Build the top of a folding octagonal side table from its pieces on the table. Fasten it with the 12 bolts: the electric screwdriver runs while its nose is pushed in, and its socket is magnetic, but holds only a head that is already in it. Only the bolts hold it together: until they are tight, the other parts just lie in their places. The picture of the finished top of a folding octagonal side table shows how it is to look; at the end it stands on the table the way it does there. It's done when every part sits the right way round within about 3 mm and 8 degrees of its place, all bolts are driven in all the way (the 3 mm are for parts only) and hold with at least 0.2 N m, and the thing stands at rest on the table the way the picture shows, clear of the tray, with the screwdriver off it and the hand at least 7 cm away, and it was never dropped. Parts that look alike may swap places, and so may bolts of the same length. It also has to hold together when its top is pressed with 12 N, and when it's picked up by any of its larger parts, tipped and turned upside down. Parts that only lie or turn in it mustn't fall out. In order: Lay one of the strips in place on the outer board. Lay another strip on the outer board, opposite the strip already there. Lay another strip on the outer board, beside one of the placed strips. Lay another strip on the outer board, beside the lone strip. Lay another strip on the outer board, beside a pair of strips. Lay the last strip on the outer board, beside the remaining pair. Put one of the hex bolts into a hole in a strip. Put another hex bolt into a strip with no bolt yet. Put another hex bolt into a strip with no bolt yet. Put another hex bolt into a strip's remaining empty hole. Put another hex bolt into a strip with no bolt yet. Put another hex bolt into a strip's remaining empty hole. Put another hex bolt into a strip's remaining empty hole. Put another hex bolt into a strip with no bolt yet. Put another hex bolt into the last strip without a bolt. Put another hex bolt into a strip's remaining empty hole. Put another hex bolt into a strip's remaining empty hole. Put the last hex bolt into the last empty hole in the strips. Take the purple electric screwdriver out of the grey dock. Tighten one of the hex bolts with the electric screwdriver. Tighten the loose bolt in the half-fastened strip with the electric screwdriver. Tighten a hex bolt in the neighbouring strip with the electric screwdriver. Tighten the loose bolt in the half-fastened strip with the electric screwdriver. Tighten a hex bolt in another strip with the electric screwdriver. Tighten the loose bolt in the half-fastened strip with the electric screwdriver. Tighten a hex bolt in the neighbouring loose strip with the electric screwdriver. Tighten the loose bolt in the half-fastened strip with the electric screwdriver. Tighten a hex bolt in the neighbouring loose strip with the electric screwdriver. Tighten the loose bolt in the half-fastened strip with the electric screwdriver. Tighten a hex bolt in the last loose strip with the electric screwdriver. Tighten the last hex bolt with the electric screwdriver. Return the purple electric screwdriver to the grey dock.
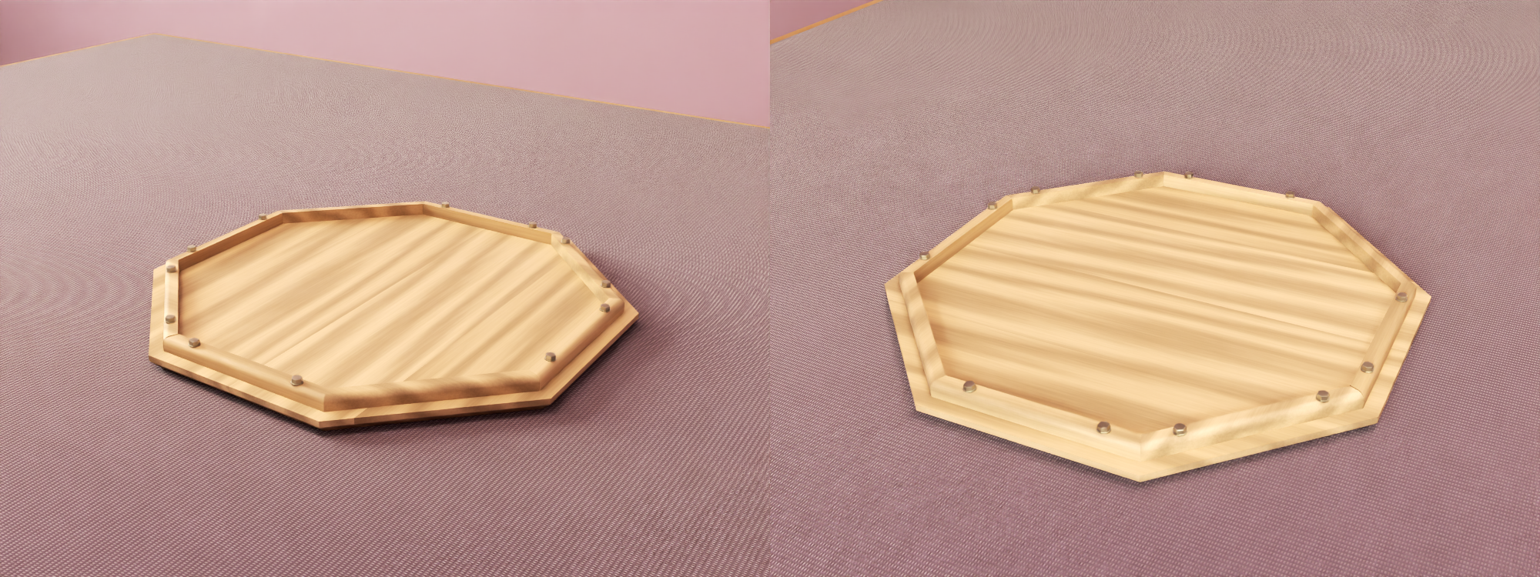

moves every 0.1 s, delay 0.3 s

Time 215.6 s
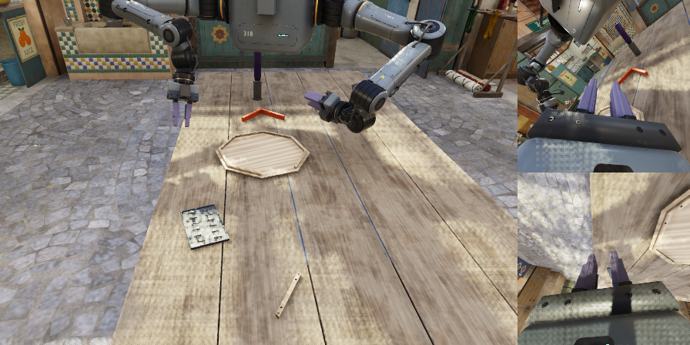C532 R439615505494587450592524530026e380530570 L546600533439500580543584533026e630550526

B508497448
B506498459
B503499477
B501499489
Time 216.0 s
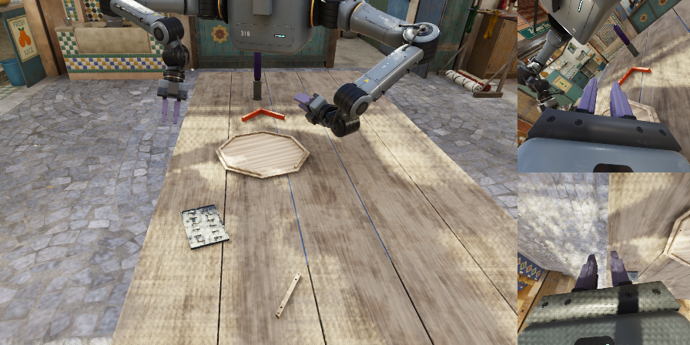C532 R425615512488587452595524518026e375530585 L535600528450500586547584527026e618550510

B503500482
B506500465
B508499452
B508498448
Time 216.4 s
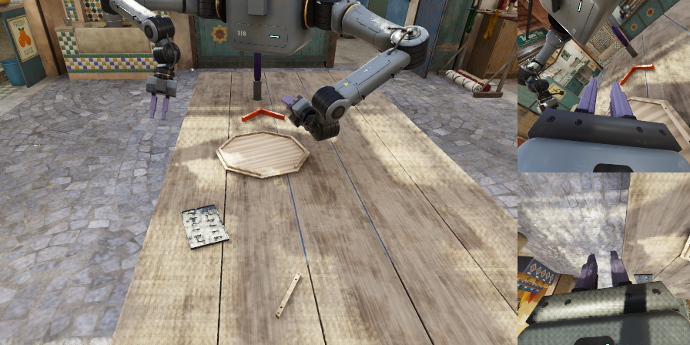C532 R416615519484587453597524510026e372530596 L527600525457500591549584523026e607550500

B507499453
B505499467
B503500485
B502500488
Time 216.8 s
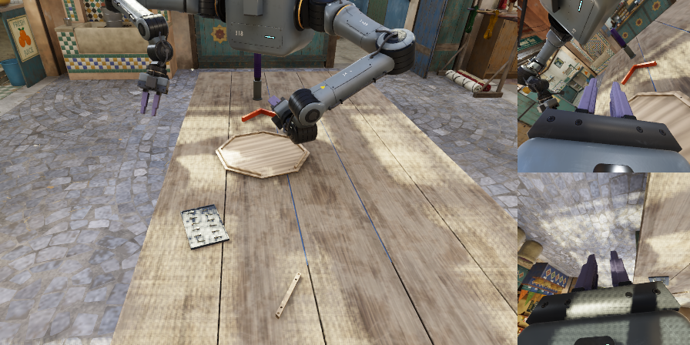C532 R403615529477587455597524497026e370530611 L514600521470500595552584516026e591550486

B504500473
B507500456
B508501447
R498499499 B508501448
